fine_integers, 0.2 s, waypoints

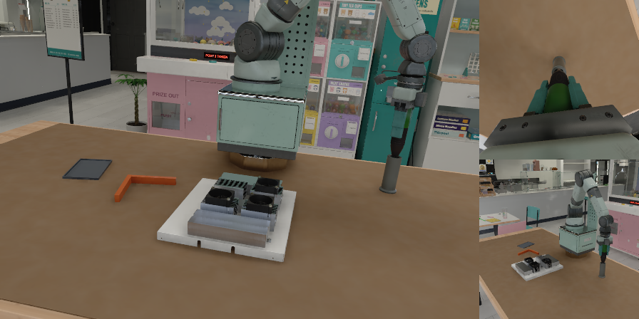R 103 396 177, 0 0 -100, -88 48 0, 37. Camera 1210 152 428, -93 -17 -33, -20 98 7
10277,39592,17712,-16031,26996,-24,3689

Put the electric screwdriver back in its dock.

10277,39592,17312,-16040,26998,-20,101
